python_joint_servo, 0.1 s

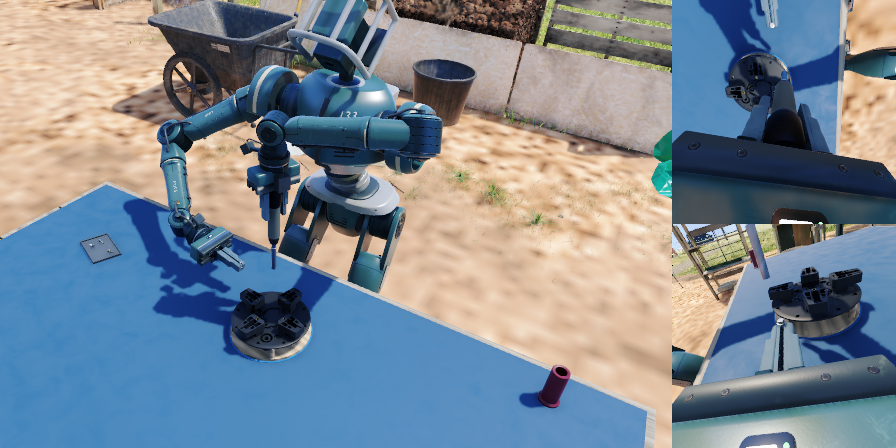R joints 45 53 -79 97 -20 37 -111, 415 -72 80, 9 98 -19, 100 -10 -1, 3. L joints 119 20 -104 100 -64 83 -40, 410 33 284, 0 0 -100, -91 41 0, 35. Torso joints 365. Base. Camera 1268 615 980, -74 -36 -57, -48 87 7
right.servo_j([0.784, 0.926, -1.378, 1.690, -0.357, 0.653, -1.932])
right.gripper.move(0.003)
left.servo_j([2.075, 0.346, -1.812, 1.737, -1.113, 1.453, -0.692])
left.gripper.move(0.035)
torso.move(0.365)
base.move(0.000, 0.000, 0.000)

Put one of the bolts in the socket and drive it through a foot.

right.servo_j([0.782, 0.924, -1.378, 1.687, -0.357, 0.654, -1.935])
right.gripper.move(0.000)
left.servo_j([2.062, 0.193, -1.802, 1.607, -1.094, 1.444, -0.668])
left.gripper.move(0.000)
torso.move(0.366)
